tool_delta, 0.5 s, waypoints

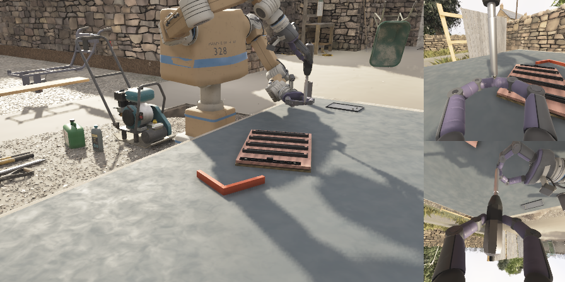R 333 169 1364, 65 75 12, -22 3 98, 22, tips 0 -20 146, 0 19 145. L 340 327 1362, 23 0 -97, -97 0 -23, 0, tips 0 7 129, 0 -6 130. Base. Camera 1196, 0 33 95, 100 0 0

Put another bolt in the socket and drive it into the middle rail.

R500500499500500500485t500533483i500456471 L505499499t500496497i500506496
